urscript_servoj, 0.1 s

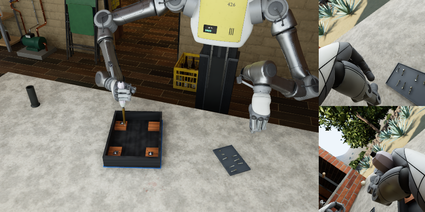R joints 26 73 -66 101 37 42 112, 560 -267 227, -8 100 4, 100 8 4, 0, tips 23 66 114, 22 44 69, 6 43 69, -11 40 64. L joints 24 36 -34 126 13 -99 58, 575 222 158, 1 1 -100, -99 -16 -1, 0, tips 18 -39 122, 19 -62 124, 7 -47 80, -11 -43 72. Torso joints 754. Base. Camera 1455 127 863, -77 -25 -59, -32 95 0
servoj([0.4502, 1.2791, -1.1494, 1.7715, 0.6371, 0.7320, 1.9542]) # right
rq_move(255) # right
set_thumb([0.023, 0.066, 0.114]) # right
set_index([0.022, 0.044, 0.069]) # right
set_middle([0.006, 0.043, 0.069]) # right
set_ring([-0.011, 0.040, 0.064]) # right
servoj([0.4166, 0.6204, -0.6014, 2.2024, 0.2318, -1.7298, 1.0209]) # left
rq_move(255) # left
set_thumb([0.018, -0.039, 0.122]) # left
set_index([0.019, -0.062, 0.124]) # left
set_middle([0.007, -0.047, 0.080]) # left
set_ring([-0.011, -0.043, 0.072]) # left
set_torso([0.754])
set_base([0.000, 0.000, 0.0000])

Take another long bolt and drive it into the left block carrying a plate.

servoj([0.4508, 1.2818, -1.1492, 1.7742, 0.6359, 0.7277, 1.9532]) # right
set_thumb([0.024, 0.069, 0.112]) # right
set_index([0.023, 0.051, 0.062]) # right
set_middle([0.006, 0.048, 0.064]) # right
set_ring([-0.011, 0.048, 0.058]) # right
servoj([0.4194, 0.4882, -0.6653, 2.0490, 0.0652, -1.7501, 1.1847]) # left
rq_move(254) # left
set_thumb([0.018, -0.040, 0.122]) # left
set_ring([-0.011, -0.044, 0.071]) # left
set_base([0.000, 0.000, 0.0001])
